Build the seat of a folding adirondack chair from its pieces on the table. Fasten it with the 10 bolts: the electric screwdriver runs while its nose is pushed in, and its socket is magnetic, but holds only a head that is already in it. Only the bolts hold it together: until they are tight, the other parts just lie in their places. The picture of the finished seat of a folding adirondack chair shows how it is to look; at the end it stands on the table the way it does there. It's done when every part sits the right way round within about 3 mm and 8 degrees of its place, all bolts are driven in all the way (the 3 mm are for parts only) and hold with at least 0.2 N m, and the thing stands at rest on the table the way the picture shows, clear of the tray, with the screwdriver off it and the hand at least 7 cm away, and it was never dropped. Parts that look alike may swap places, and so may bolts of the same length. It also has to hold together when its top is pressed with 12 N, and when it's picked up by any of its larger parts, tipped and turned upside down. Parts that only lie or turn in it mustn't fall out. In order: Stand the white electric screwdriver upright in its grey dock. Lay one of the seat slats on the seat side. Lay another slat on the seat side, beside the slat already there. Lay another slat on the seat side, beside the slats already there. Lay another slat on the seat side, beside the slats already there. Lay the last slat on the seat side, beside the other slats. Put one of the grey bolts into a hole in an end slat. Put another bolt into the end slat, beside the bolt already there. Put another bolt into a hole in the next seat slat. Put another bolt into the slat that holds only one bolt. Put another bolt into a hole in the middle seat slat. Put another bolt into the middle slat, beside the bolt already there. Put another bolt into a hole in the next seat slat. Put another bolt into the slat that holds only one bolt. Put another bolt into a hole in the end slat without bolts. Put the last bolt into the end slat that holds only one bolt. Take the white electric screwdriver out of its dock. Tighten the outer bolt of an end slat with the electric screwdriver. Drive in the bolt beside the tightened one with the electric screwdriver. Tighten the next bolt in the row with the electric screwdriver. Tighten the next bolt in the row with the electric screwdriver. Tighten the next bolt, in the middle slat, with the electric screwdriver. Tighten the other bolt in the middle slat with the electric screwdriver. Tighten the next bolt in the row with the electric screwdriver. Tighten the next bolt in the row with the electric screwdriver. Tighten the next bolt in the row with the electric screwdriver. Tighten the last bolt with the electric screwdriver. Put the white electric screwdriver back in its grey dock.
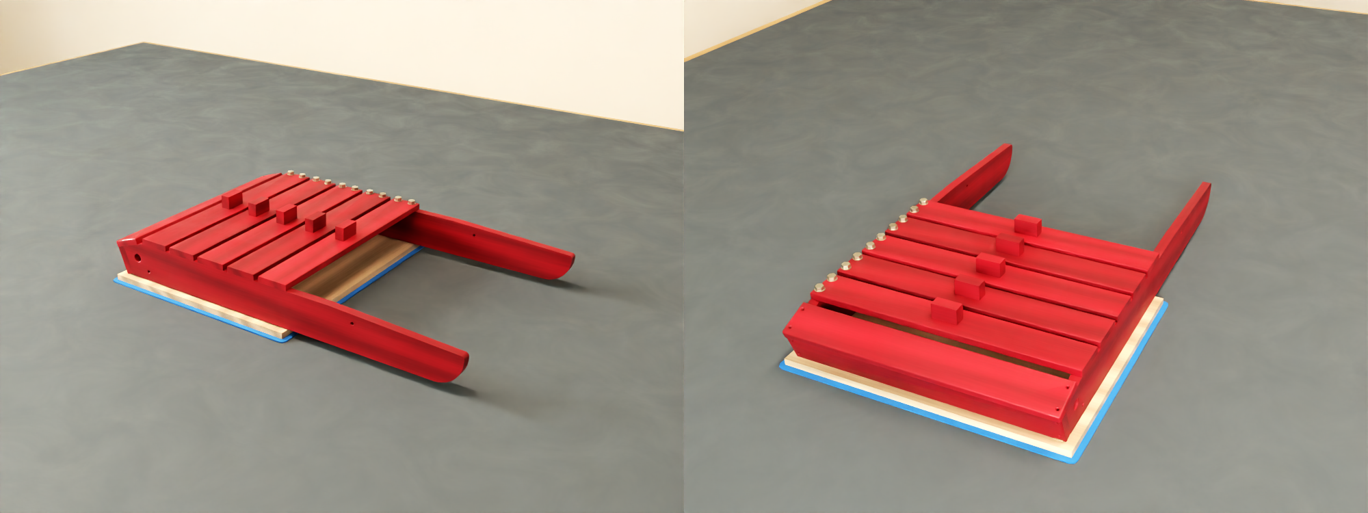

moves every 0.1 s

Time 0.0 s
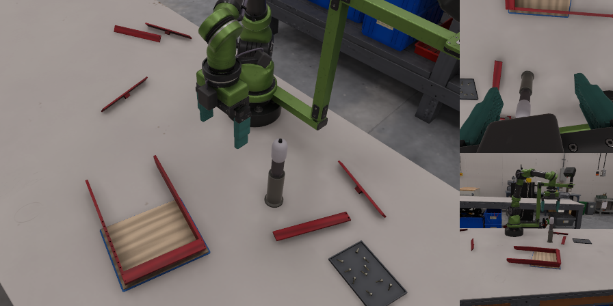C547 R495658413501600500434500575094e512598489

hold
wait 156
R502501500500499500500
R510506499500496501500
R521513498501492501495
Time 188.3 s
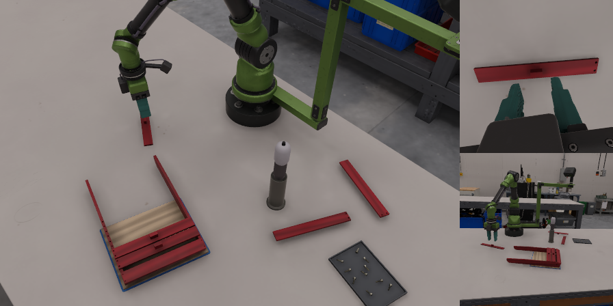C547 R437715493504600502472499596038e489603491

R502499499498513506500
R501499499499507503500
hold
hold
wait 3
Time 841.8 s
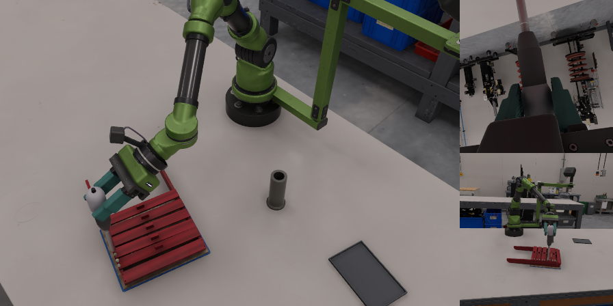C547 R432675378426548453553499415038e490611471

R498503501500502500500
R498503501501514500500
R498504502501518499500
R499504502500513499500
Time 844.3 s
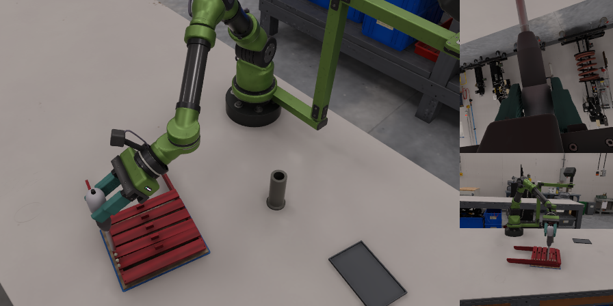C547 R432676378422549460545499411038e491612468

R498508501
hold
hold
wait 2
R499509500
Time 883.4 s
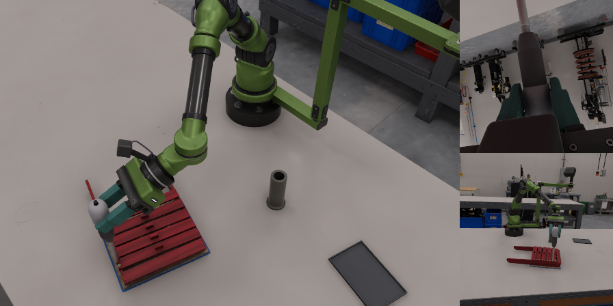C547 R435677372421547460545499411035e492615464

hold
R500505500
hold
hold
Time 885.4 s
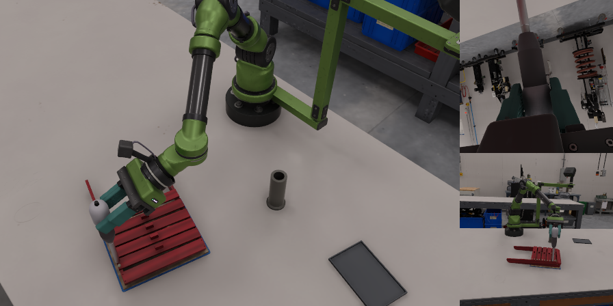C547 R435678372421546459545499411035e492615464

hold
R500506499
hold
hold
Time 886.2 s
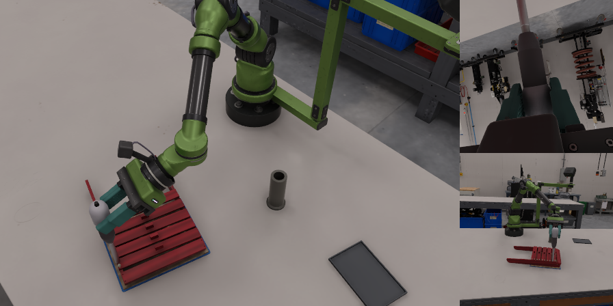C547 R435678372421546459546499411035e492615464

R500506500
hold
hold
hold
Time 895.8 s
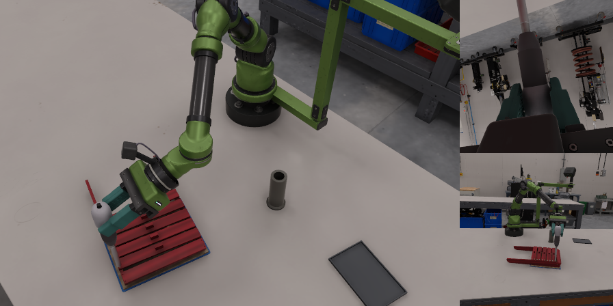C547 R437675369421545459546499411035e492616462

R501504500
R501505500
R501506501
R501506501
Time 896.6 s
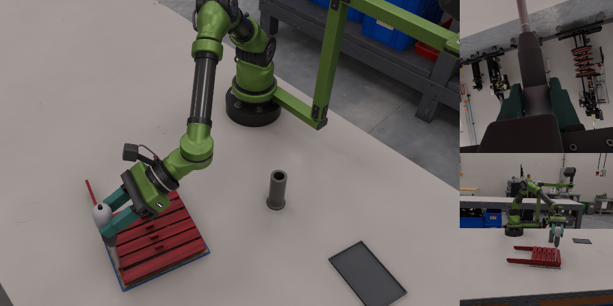C547 R437676369421545459546499411035e492616462

hold
hold
R501506500
R501505501
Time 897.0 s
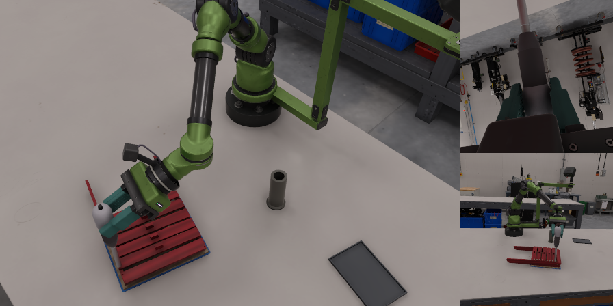C547 R437677370421545459546499411035e492616462

hold
R500505501
R500505500
hold
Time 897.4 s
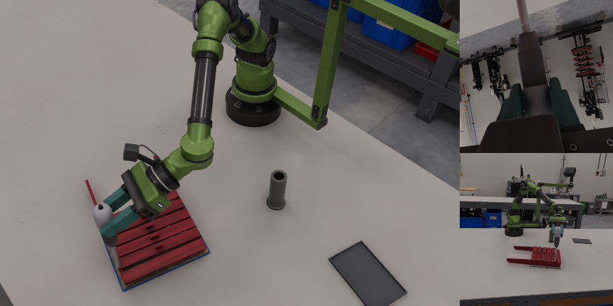C547 R437677370421545459546499411035e493616462

R500505500
hold
R500506500
hold
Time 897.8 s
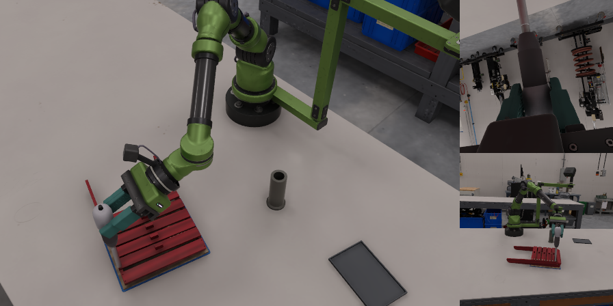C547 R437677370421545459546499411035e492616462

R500506500
hold
R500506500
hold
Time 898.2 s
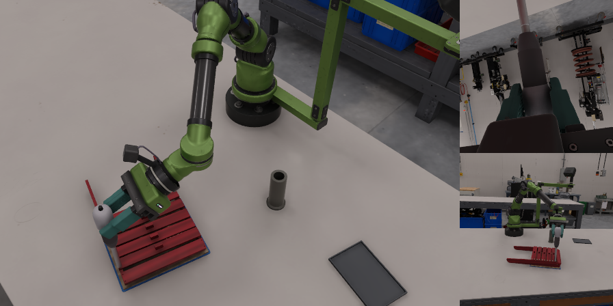C547 R437677370421545459546500411035e492616462

hold
R500505500
hold
hold
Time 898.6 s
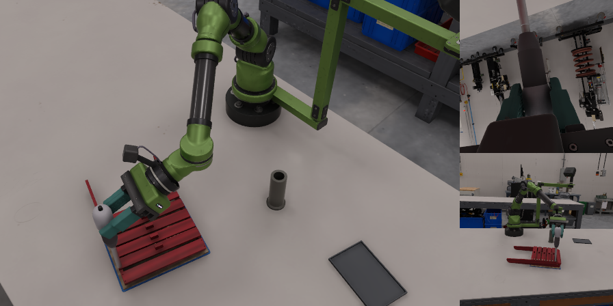C547 R437677369421545459546499411035e492616462

R500506500
hold
R500506500
R499506500
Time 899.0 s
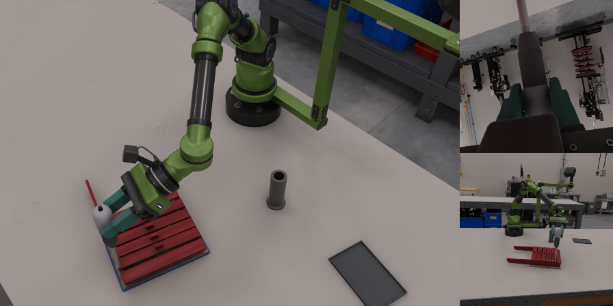C547 R437677369421545459546500411035e492617462

hold
hold
R500506500
hold
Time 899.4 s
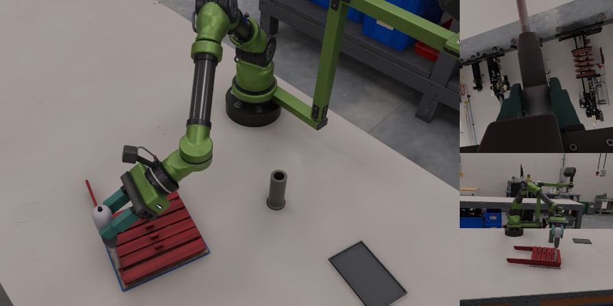C547 R437678369421545459546500411035e492617462

hold
hold
hold
hold
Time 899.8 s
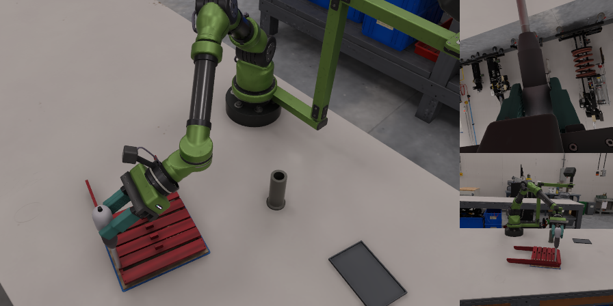C547 R437678369421545459546500411035e492617461

hold
R500505501
hold
hold
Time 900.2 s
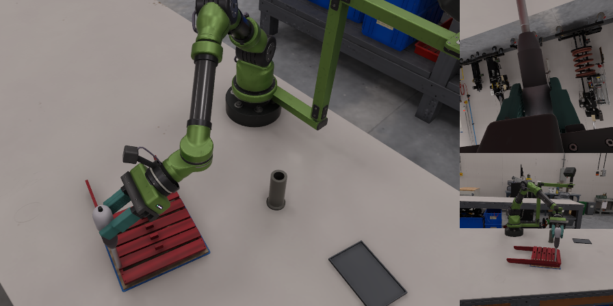C547 R437678369421545459546500411035e492617461

hold
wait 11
R500504500500499499500
R500502500500496499500
R500495500
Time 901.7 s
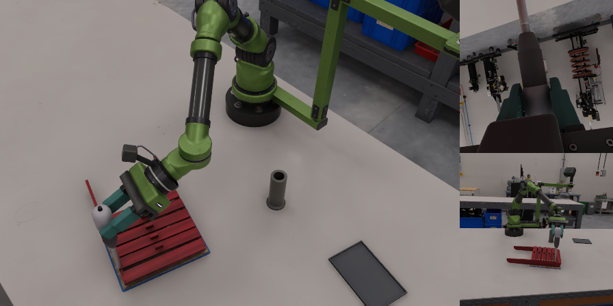C547 R437677369422545456549499413035e492616462

R501486499501502500500
R501483499501504500500
hold
R500497500
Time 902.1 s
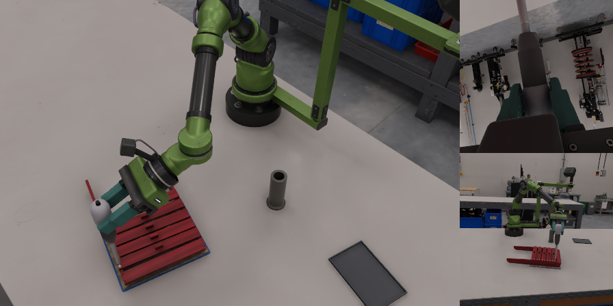C547 R437673369421546460546500411035e493615463

hold
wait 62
R499502500
R499506500
R499507500
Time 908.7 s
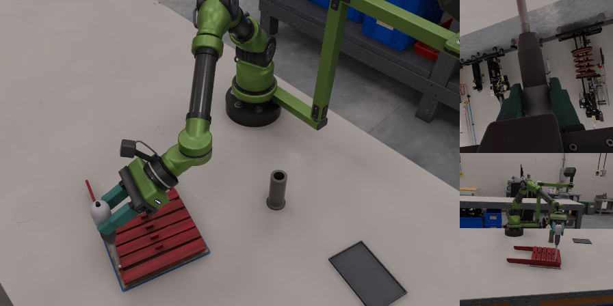C547 R437674369421546459546500411035e493616462

R500505500
R500504500
R501503500
R501502500
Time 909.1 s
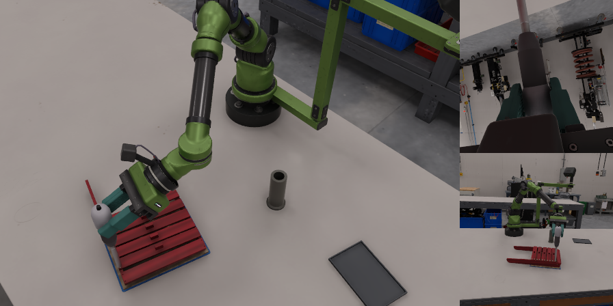C547 R437676369421546459546500411035e493616462

R500501500
hold
R500501500
R500501500
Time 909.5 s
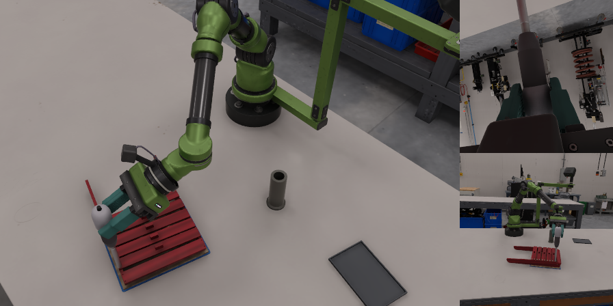C547 R437677369421546459546500411035e493617462

R500502500
hold
R500502500
hold
R499503500
R499504500
R499505500
R500505500
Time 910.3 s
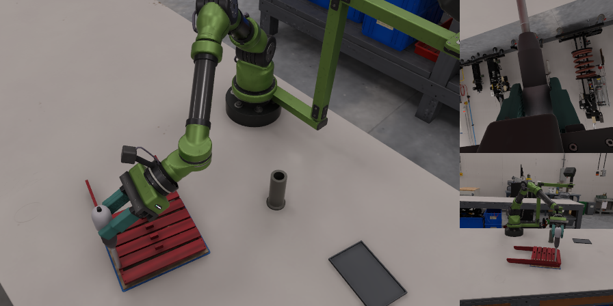C547 R437677369421546459546500411035e492617461

R500505500
R500505500
hold
hold
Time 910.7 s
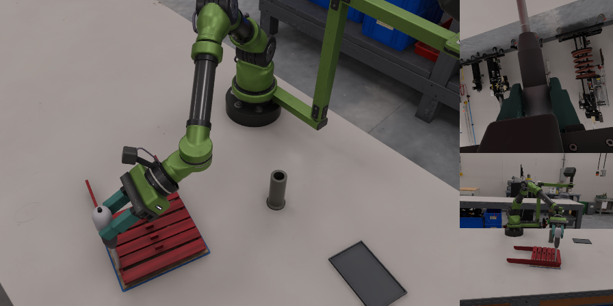C547 R437678369421546459546500411035e493617461

hold
hold
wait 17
R499504500500499500500
R499502500500496500500
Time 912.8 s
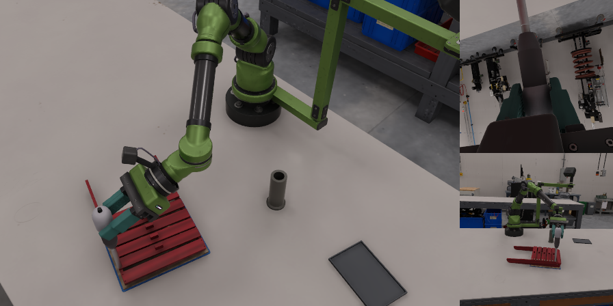C547 R437678369422546458547500412035e492617461

R499496501
R499487502500502500500
R499485502500504500500
R500489501
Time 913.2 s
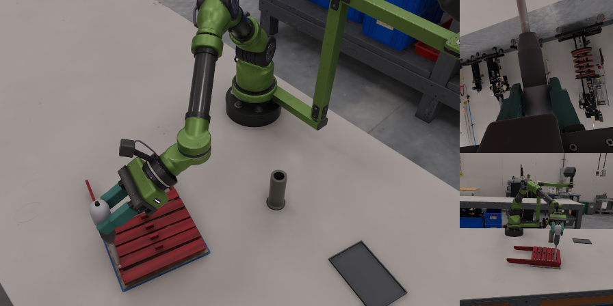C547 R437674370421546459546500411035e493615463

R501497500500501501500
hold
hold
hold
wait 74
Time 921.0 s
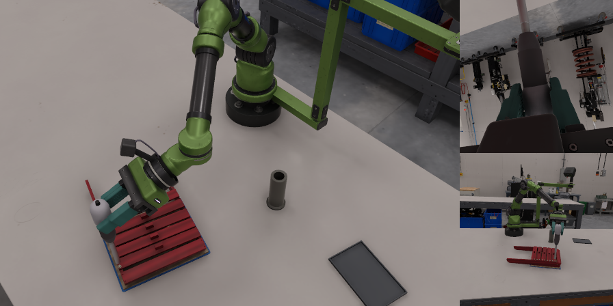C547 R437673370421546460545500411035e493615463

R501494500499501500500
R503485501498502499500
R508482505496508495500
R515488511492517489500
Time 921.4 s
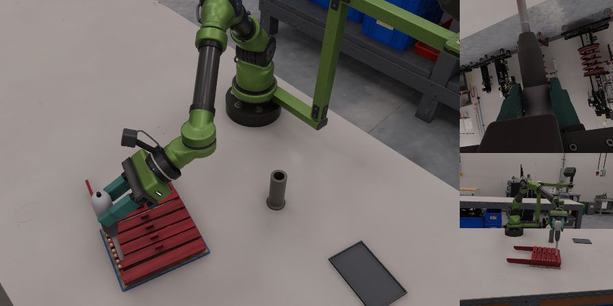C547 R439668371420549465537494407035e495614464

R521494515488524486500
R524497517487527485500e507501496
R526497519488528485500
R527498520489528486500
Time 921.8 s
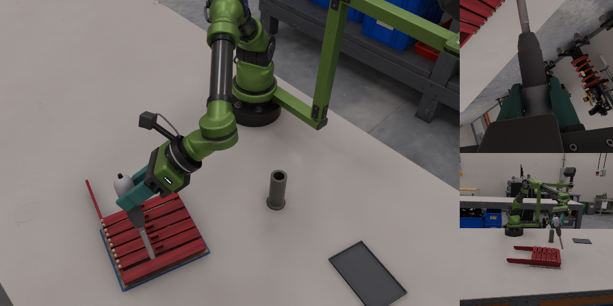C547 R450667379423562486495473404035e498614462

R527498520489529486500
R527498519490530487500
R528497519491530487500
R528496519492530488500
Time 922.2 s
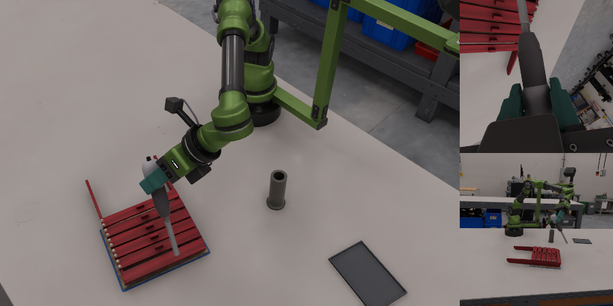C547 R462665387435576508450465421035e502615460

R528496518493531488500
R529496517493531488500
R528495518494532489500
R528496518496532489500
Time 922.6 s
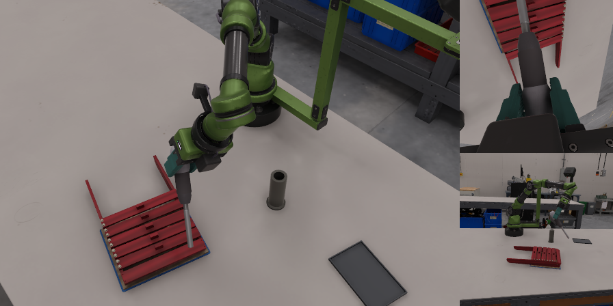C547 R475663394458587525415471456035e504616457

R528497518498532488500
R530497518499532488500
R532496518500532489500
R532496517502532489500e494498504
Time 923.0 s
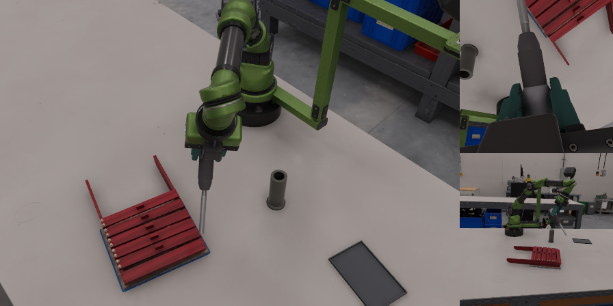C547 R488662402489592537401487501035e504617457

R533496517504532489500
R533495516505532488500
R533494515507531488500
R533492516509531487500
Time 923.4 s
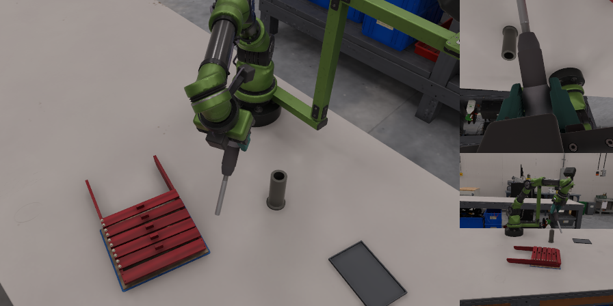C547 R503660408524587543411502545035e502615460

R534492517510530487500
R533491517512529486500
R533491516514527485500
R533491515515526485500
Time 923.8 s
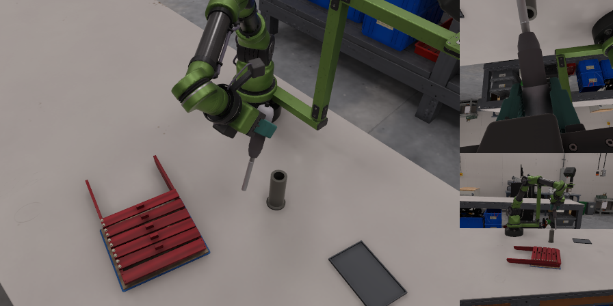C547 R517656415559570540438507578035e502610467

R533492514516524485500
R530492513516522484500
R523500510513516487500
R511513505507508494500
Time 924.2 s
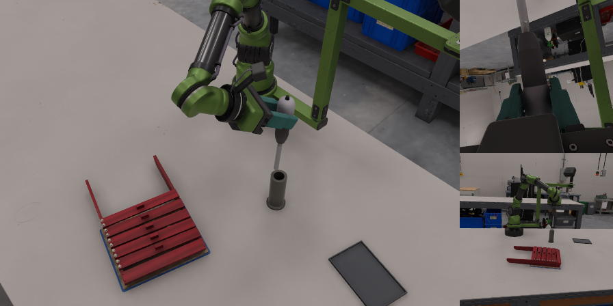C547 R529655420581548533463499593035e506606472

R504523502
R501528501
R501529500
R500530500
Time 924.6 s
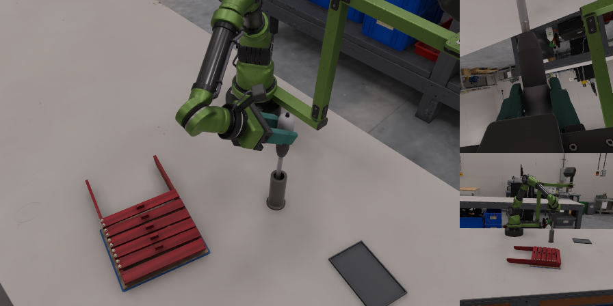C547 R529667420581548532464498593035e506607469

R500530500
R499529500
R499524500
R499520500
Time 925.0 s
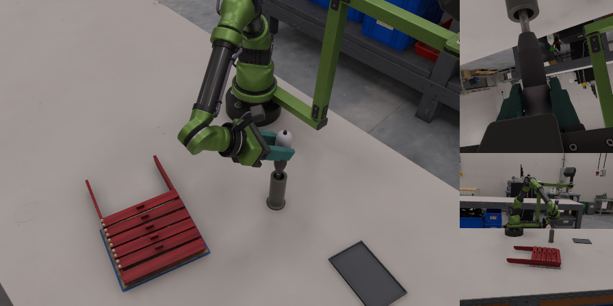C547 R529679420581548532464498593035e506610464

R500515500
R500512500
R499509500
R499507500
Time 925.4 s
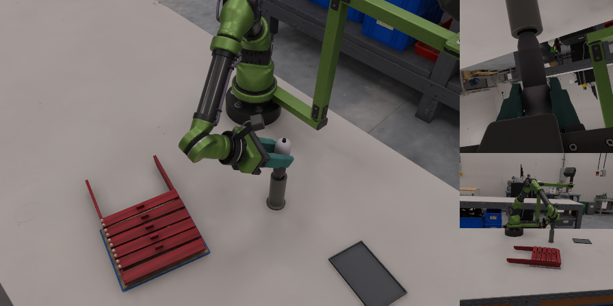C547 R529684420581548532464498593035e506612462

R500505500
R500504499
R500503499
hold
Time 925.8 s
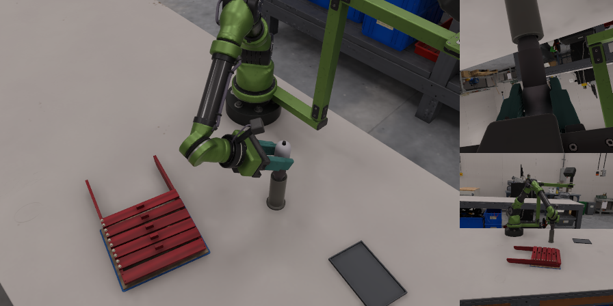C547 R529685420581548533464498593035e506613461

hold
R499500499
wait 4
R499500499499500500521
hold
hold
hold
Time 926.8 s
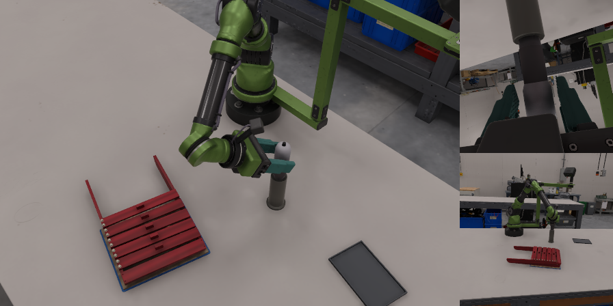C547 R529685420582548533464498593056e505613461

hold
hold
R498499499500500500505
R489492495
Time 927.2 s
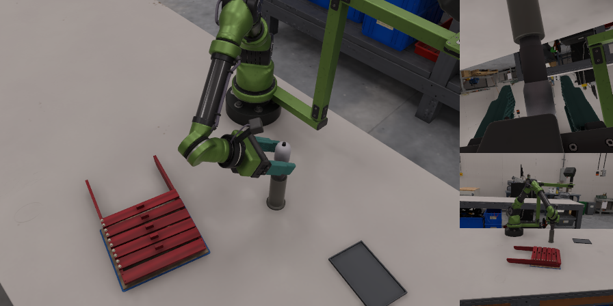C547 R528685419582548533464498593061e505613461

R479485491500500500505
R473481489
R472480488
R473477488
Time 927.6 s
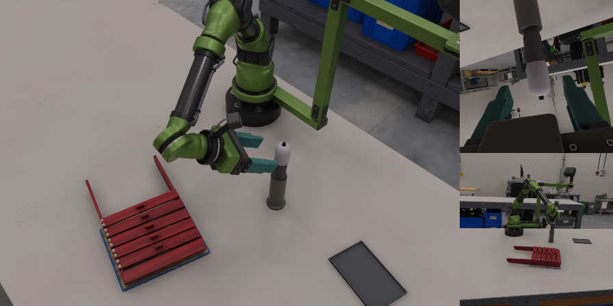C547 R517676415581548532464499593066e499615460

R475476489500500500504
R479477490
R483481492
R491490496
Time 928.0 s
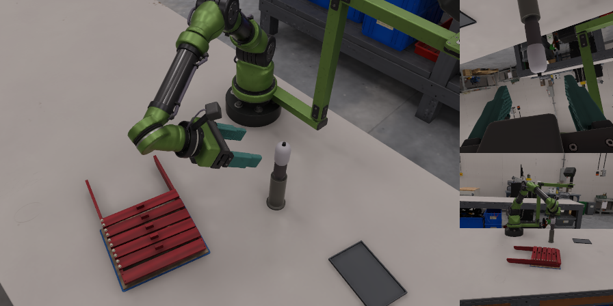C547 R508667411581548532464498593070e492618460

hold
R500500500
hold
hold
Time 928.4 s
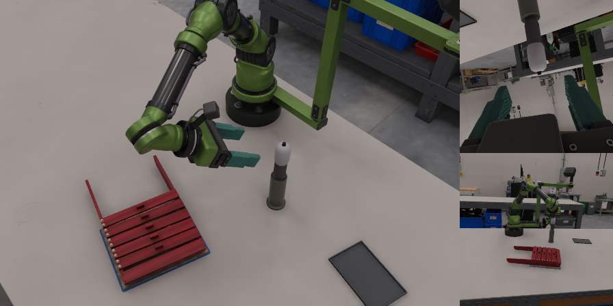C547 R508667411581548532464498593070e492618460

hold
hold
hold
hold
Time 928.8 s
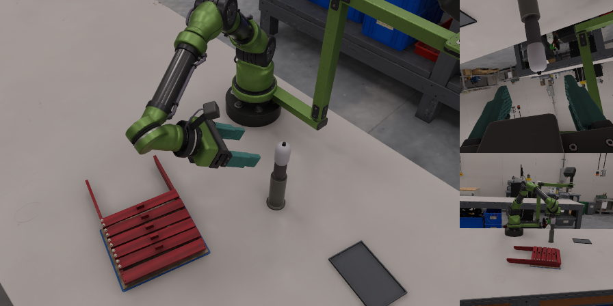C547 R508667411581548532464498593070e492618460

done
